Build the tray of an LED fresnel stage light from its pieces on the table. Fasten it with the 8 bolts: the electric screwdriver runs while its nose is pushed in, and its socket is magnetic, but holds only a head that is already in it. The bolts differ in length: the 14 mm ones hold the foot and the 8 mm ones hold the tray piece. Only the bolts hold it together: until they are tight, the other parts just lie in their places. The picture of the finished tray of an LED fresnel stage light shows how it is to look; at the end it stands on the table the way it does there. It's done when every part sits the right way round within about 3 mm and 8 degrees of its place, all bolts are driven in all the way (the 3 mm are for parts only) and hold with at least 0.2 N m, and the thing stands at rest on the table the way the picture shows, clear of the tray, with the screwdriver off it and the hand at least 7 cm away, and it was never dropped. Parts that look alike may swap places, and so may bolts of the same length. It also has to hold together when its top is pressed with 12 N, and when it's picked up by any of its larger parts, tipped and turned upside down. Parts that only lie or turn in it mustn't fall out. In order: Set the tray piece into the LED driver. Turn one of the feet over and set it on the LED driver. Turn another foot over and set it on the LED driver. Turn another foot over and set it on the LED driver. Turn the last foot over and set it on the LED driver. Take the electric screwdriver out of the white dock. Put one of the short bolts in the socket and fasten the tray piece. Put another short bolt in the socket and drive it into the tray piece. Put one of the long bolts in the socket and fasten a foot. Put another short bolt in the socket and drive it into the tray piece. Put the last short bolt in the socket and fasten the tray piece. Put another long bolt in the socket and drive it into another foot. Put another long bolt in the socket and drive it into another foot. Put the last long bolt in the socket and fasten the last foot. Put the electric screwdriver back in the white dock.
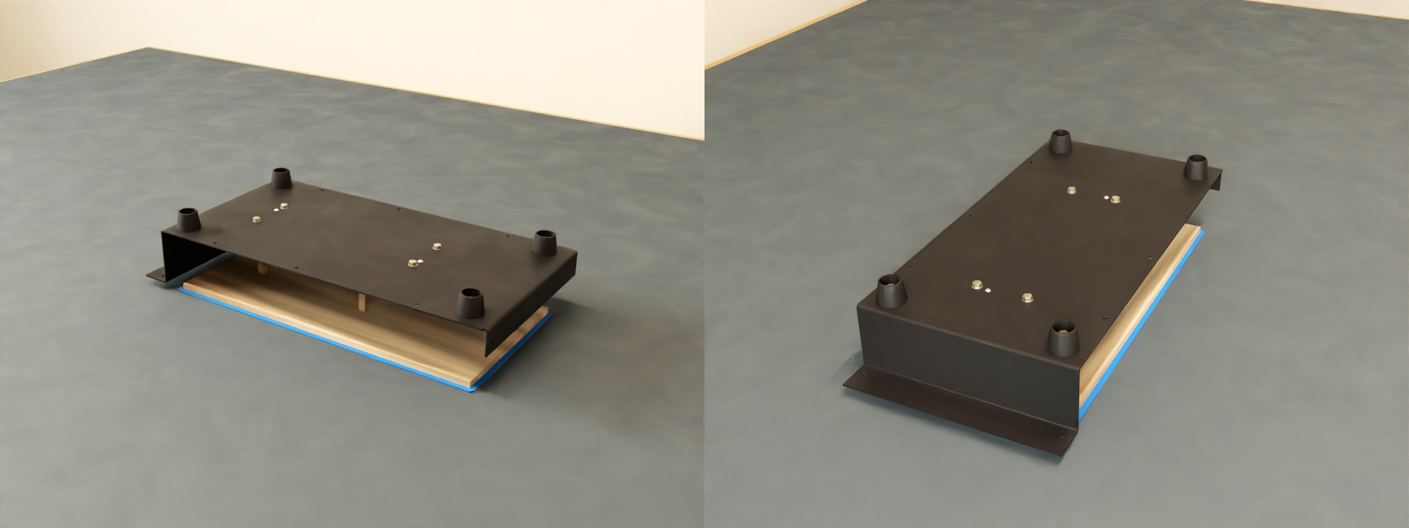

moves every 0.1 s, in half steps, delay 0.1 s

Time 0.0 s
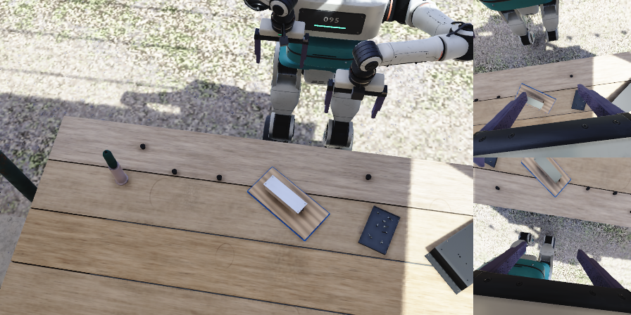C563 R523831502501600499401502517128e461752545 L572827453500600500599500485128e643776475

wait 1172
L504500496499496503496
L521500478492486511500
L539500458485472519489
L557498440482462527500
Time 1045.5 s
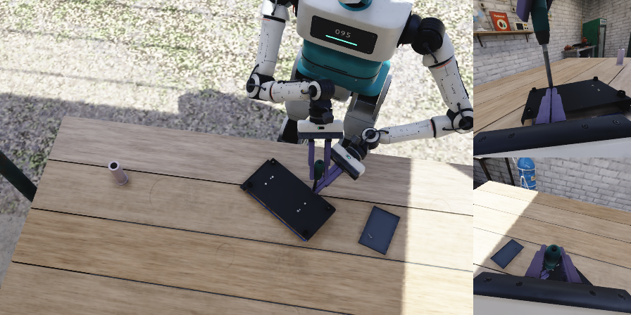C563 R549850409501568427400503502031e507853497 L550892416425516435434500575001e672863467

hold
hold
hold
L501500502
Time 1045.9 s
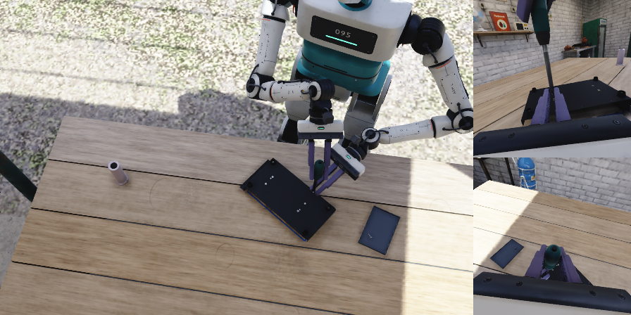C563 R549850409500568427400503502031e507853497 L550892416425515435434500575012e672863467

R498490492500496500500 L517496512
R496482479500492500500 L537492524503500501500
R495484467502486499500 L544486507521500501500e542450481
R495490460502482499500 L538480478542500499500
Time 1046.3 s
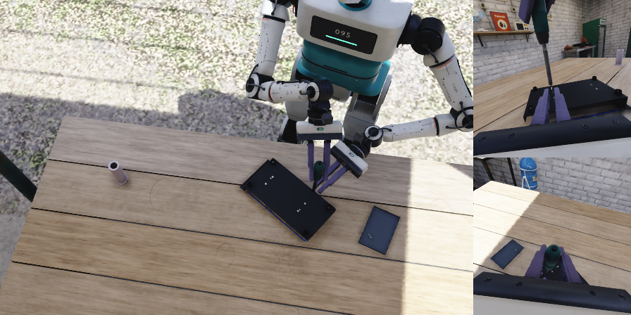C563 R548848406503568427400503499031e507852496 L554891418425516435434499575012e676861469

R492496457500482500500 L529478459552500496500
R493500459500482500500 L517478453552498496500
R495498458500482500500 L511478450549496495503
R495500458500482500500 L510482448548494494500
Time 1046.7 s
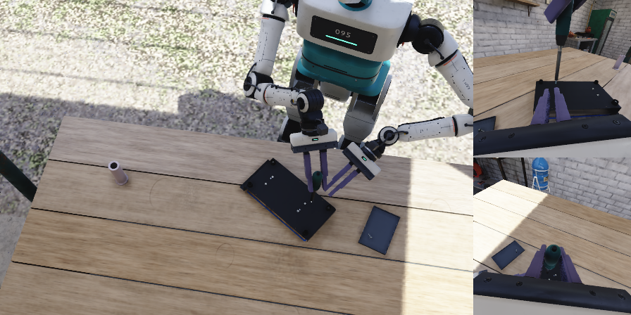C563 R547848397513569429401503485031e505848494 L560886411426538444433474570012e682844457

R495500460498484501500 L512486449548490494500
R495502462498484501500 L512488453548488494500
R495502462498484501500 L517490453549486491495e476432461
R495506464497484499500 L521492453552484487500
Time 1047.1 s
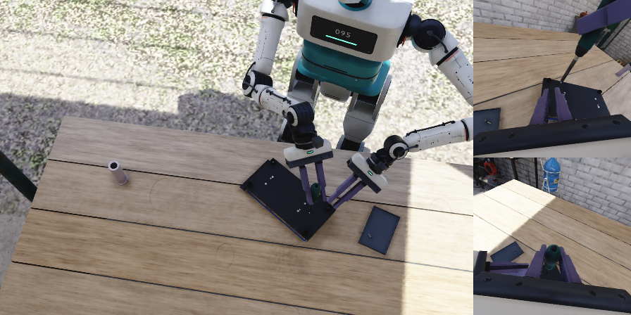C563 R546848388522569431404503473031e504843491 L563883400432558456428455553015e679828447

R496510466497484499500 L526492453555480486500e463478471
R495514469500484500500 L534506461560476481500
R495518471500486500500 L549524469566470476500
R496524479498490501500 L560536477566466471500
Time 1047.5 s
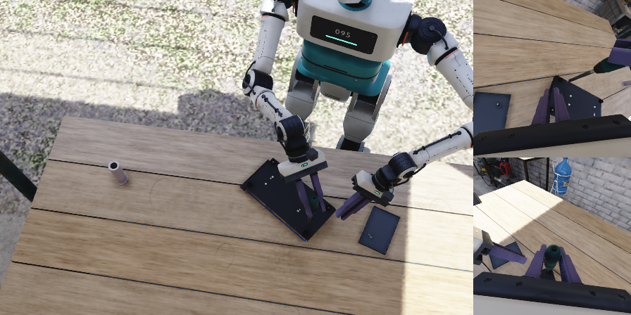C563 R545851380531568434409503459031e505839489 L570883390447582479415449515010e668821439

R497528490 L572552491562462467500
R500520496 L580564498557460462500
R499508498 L583570501551462459500
L571568503539468462500
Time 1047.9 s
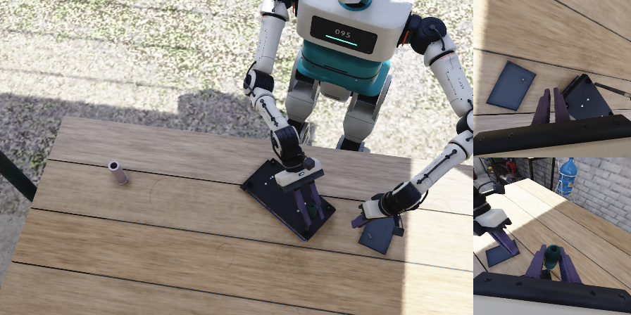C563 R545856377533568434410502457031e505840489 L584892388468595506408470475010e658821435

L557568503527474469500
R501498502 L539562503516484478500
L521552501
L508534498
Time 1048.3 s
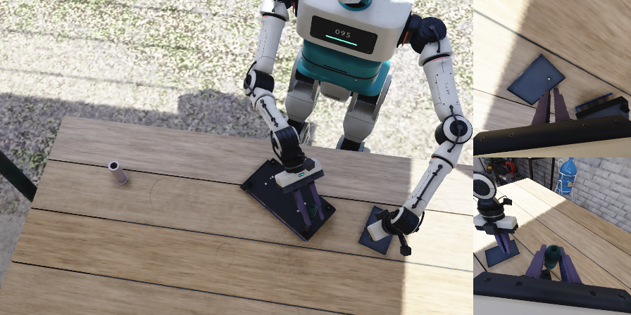C563 R545856377533568434410502457031e505840489 L595906389486596525411499454010e644826433

hold
L499502498
hold
hold
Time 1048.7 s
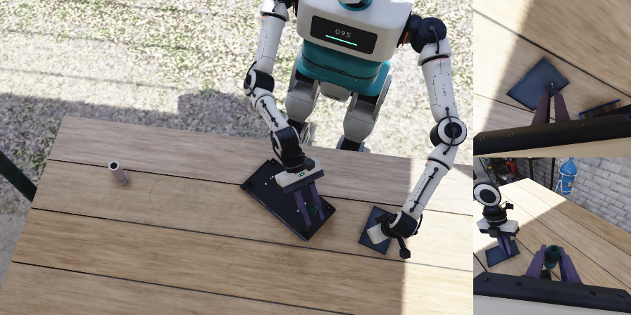C563 R545856377533568434410502457031e505840489 L596910388487596524412500453010e642828433

hold
hold
hold
hold
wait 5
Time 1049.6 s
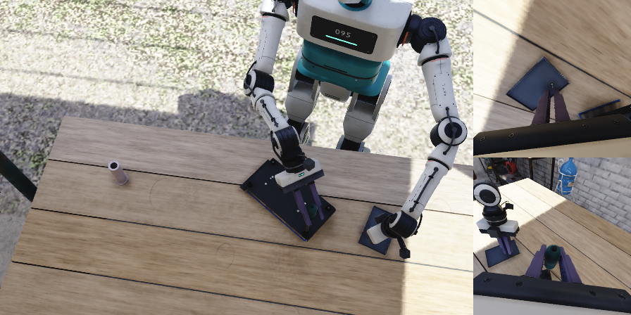C563 R545856377533568434410502457031e505840489 L596910388487596524412500453010e642828433

hold
hold
hold
hold
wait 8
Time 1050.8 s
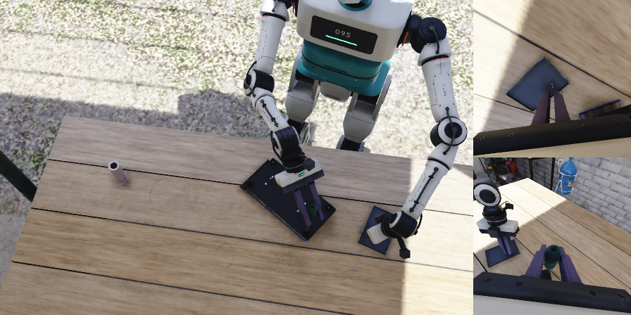C563 R545856377533568434410502457031e505840489 L596910388487596524412500453010e642828433

hold
hold
hold
hold
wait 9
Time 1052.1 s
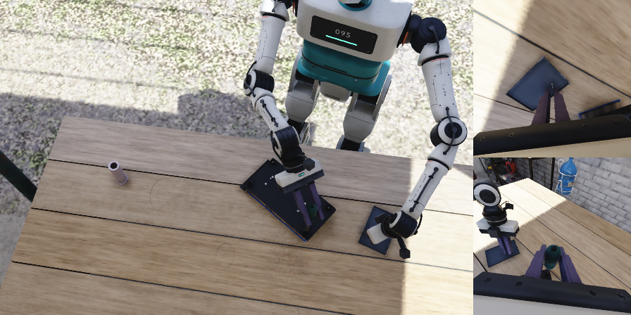C563 R545856377533568434410502457031e505840489 L596910388487596524412500453010e642828433

hold
hold
hold
hold
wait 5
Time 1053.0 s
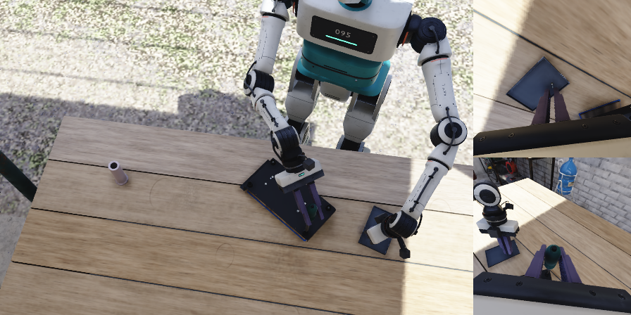C563 R545856377533568434410502457031e505840489 L596910388487596524412500453010e642828433

hold
hold
hold
hold
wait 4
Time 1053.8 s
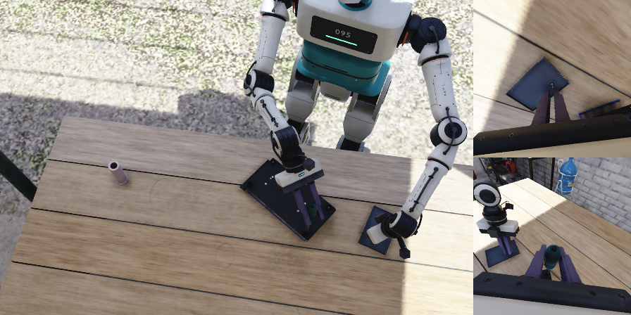C563 R545856377533568434410502457031e505840489 L596910388487596524412500453010e642828433

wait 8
R498502501
R498508501
R498510501
R499508503
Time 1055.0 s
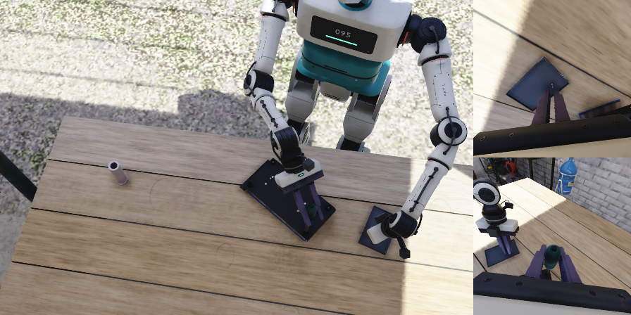C563 R545858377533568434410502457031e505841490 L596910388487596524412500453010e642828433

R499508503
R498508501
R498506501
R500504500
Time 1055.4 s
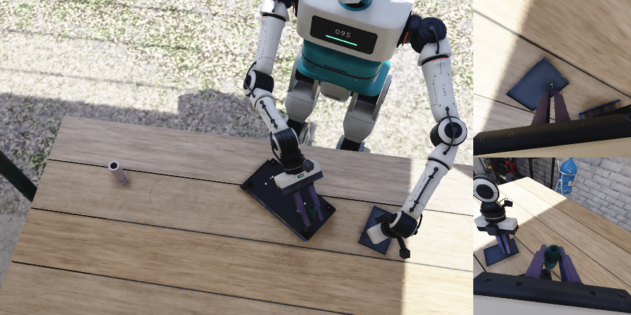C563 R544859378533568434410502457031e505842490 L596910388487596524412500453010e642828433

hold
R500500500
R500502500
R501502502
